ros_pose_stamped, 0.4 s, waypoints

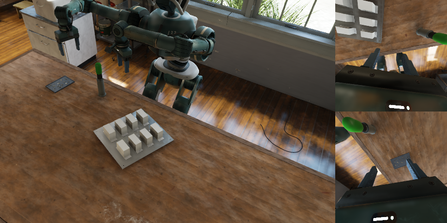R 409 -400 283, 1 0 -100, 96 -26 1, 82. L 372 -69 285, 0 0 -100, -42 -91 0, 60. Base. Camera 1295 689 1091, -65 -34 -68, -51 86 5
right_pose: {position: {x: 0.4090, y: -0.4000, z: 0.2831}, orientation: {x: 0.795, y: 0.606, z: 0.001, w: 0.003}}
right_gripper: {position: 0.0816}
left_pose: {position: {x: 0.3722, y: -0.0692, z: 0.2848}, orientation: {x: 0.977, y: -0.213, z: -0.001, w: 0.000}}
left_gripper: {position: 0.0604}
base: {forward: 0.0000, left: 0.0000, turn_left: 0.000}

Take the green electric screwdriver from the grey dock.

right_pose: {position: {x: 0.4091, y: -0.4005, z: 0.2829}, orientation: {x: 0.795, y: 0.606, z: -0.002, w: 0.000}}
left_pose: {position: {x: 0.3722, y: -0.0697, z: 0.2847}, orientation: {x: 0.977, y: -0.213, z: -0.001, w: 0.000}}
base: {forward: 0.0009, left: -0.0629, turn_left: 0.000}
